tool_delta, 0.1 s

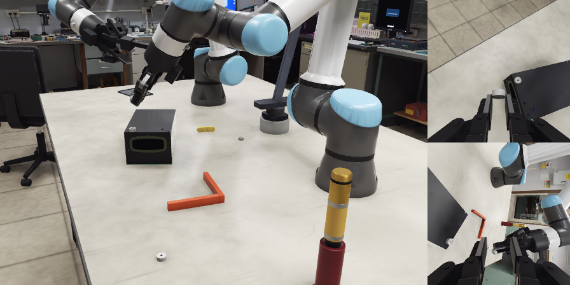R -245 178 1142, 77 41 -50, 31 -91 -27, 32. L -175 250 953, -50 82 29, 24 -19 95, 17. Camera 471, 0 36 93, 100 -1 0

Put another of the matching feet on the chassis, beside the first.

R478514497487506494500 L516545489496524515483
